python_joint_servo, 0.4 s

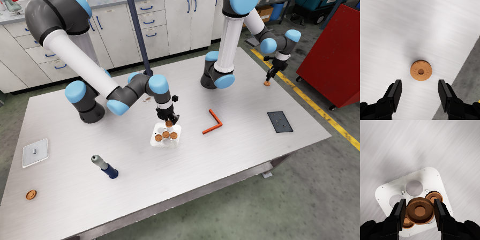R joints 40 13 116 131 86 -89, 353 23 97, -1 8 -100, 78 63 5, 42. L joints -85 0 135 134 90 -65, 228 782 70, 0 -1 -100, -34 94 -1, 55. Camera 871 -69 829, -56 16 -81, 33 94 -4
right.servo_j([0.696, 0.221, 2.028, 2.291, 1.496, -1.557])
right.gripper.move(0.042)
left.servo_j([-1.482, -0.001, 2.356, 2.345, 1.573, -1.131])
left.gripper.move(0.055)

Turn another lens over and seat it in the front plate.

right.servo_j([0.729, 0.309, 2.055, 2.365, 1.518, -1.594])
right.gripper.move(0.030)
left.servo_j([-1.480, 0.017, 2.370, 2.386, 1.574, -1.130])
